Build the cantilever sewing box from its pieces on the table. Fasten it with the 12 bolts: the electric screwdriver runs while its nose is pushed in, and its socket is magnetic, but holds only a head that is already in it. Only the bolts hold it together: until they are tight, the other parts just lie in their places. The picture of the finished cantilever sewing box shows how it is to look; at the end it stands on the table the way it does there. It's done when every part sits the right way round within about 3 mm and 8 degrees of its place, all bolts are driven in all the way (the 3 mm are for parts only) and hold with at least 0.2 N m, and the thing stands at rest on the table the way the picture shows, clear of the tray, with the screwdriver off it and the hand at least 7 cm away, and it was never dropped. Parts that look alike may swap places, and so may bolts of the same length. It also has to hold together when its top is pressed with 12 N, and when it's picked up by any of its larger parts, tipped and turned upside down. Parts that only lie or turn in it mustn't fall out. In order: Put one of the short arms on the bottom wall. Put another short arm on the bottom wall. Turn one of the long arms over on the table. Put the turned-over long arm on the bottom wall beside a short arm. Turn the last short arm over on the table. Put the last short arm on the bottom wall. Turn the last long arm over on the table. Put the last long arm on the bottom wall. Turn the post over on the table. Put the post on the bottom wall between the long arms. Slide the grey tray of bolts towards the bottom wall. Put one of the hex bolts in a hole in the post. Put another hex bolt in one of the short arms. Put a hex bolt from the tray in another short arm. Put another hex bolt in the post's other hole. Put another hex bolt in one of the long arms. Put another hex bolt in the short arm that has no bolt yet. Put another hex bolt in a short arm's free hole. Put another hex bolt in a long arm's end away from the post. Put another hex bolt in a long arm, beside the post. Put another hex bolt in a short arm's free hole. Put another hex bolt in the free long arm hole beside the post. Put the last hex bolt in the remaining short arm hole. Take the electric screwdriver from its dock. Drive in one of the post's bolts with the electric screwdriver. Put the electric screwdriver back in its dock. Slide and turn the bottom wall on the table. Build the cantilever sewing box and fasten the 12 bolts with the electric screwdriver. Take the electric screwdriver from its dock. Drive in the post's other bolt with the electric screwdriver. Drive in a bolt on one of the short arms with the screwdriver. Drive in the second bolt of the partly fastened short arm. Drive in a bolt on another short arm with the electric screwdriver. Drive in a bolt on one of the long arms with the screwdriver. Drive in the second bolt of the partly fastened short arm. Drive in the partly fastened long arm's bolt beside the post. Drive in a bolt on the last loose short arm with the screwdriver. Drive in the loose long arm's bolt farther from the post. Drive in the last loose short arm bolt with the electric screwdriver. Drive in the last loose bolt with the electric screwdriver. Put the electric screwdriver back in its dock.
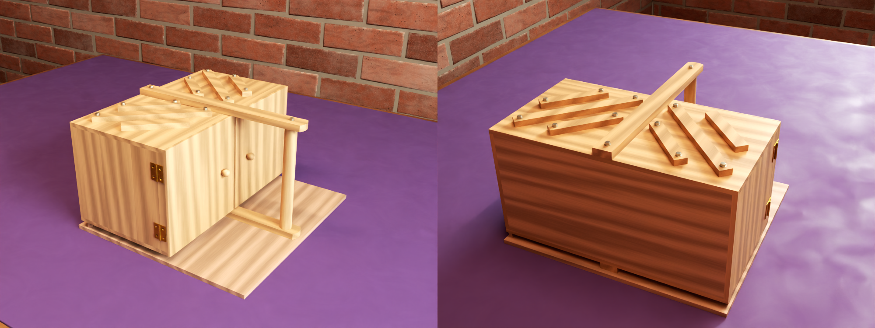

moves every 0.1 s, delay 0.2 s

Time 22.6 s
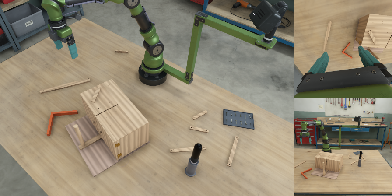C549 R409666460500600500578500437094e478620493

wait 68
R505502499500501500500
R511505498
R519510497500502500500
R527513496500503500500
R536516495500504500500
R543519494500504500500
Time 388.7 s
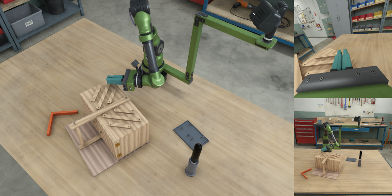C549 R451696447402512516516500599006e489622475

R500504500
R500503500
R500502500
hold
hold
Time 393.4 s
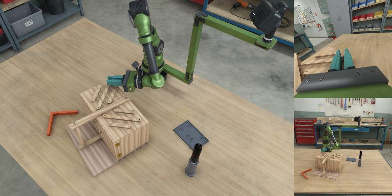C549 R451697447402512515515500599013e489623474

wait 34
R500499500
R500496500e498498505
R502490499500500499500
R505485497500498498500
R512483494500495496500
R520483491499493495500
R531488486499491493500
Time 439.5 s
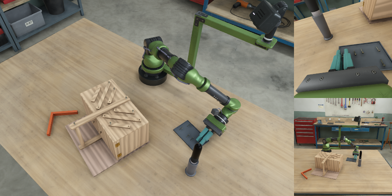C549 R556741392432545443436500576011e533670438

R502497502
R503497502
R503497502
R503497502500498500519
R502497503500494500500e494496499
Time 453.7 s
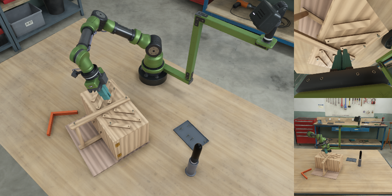C549 R453696419533594495515500599006e438652499

R499504500
R500503500
R500503500
R501503500
hold
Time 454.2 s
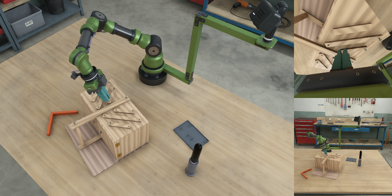C549 R453698420533594495515500599006e438653500

R500502500
hold
hold
hold
hold
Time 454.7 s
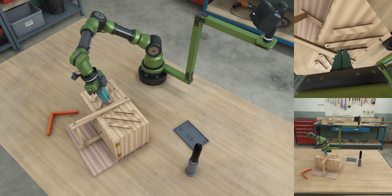C549 R453699420533594495515500599006e438653500

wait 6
R500501500
R500502500
R501503500
R501503500
R500503500
R500503500
R500503500
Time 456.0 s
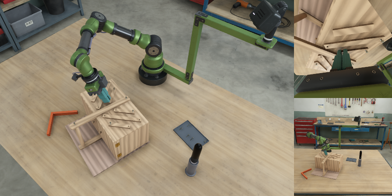C549 R453700420533594495515500599006e437653500

R500502500
R500502500
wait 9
R500502499
hold
hold
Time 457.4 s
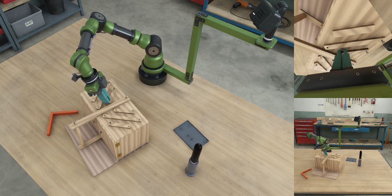C549 R453701419534594495515500599006e437654500

R501502500
hold
R500502501
hold
hold
hold
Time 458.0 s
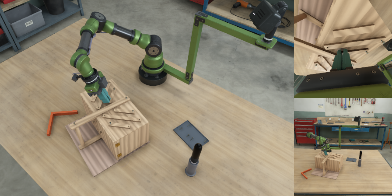C549 R453701419533594495515500599006e437654500

R499502500
hold
R499502499
R500502499
hold
R500502500
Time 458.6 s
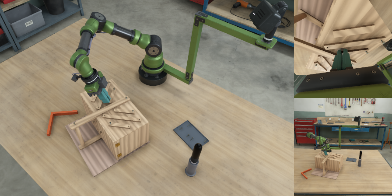C549 R453701419534594495515500599006e437654500

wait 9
R500502500500500500514
R500502500500500500507
R500501500
hold
hold
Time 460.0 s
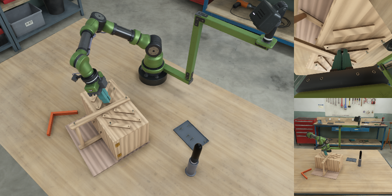C549 R453701419534594495515500599006e437654500

hold
hold
hold
hold
hold
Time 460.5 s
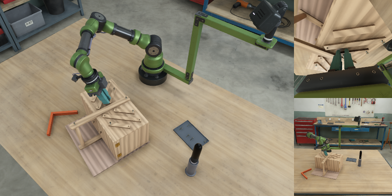C549 R453701419534594495515500599013e437654500

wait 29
R500499500
R500498500
R500494500
R502487500500499501500
R507481499500497501500
R514478497501493502500
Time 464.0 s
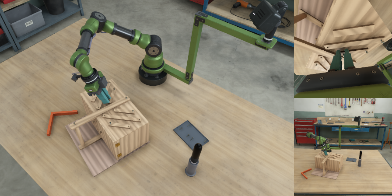C549 R453699420533594495515500599013e438652499

R523477495501490503500e511487487
R533480494500488505500
R541486492500487505500
R547494490500487504500
R548500488500487504500e510497475
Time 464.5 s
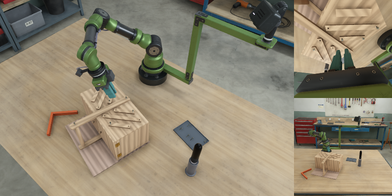C549 R465688417528596501498500600013e445644492

R547504488499489504500
R547507488499490503500
R547510489499490502500
R546512489499491502517e513503471
R546513489499491503500
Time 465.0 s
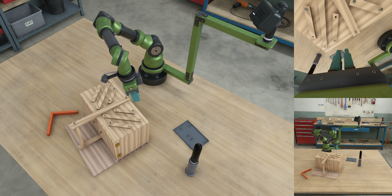C549 R491689411520598505477499597013e452643478

R546514489499491503500
R545516489498491502500e519506469
R545518489498491502500
R545519488498492502500
R544519488498492503500e527510469
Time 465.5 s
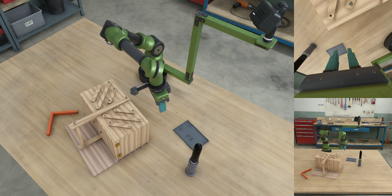C549 R516697405514599507460499592030e462645461

R543521489498491503500
R542522489498491502500
R540525489498490502500
R538528489498490502500e531517476
R536531490497489502500
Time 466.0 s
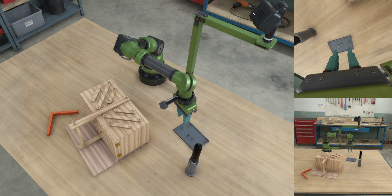C549 R540709399507600505445499584030e479651446

R534533490497489503500
R530535491497489503500
R524536493497490502500e522522486
R516534494498492501500
R509528496498495501500
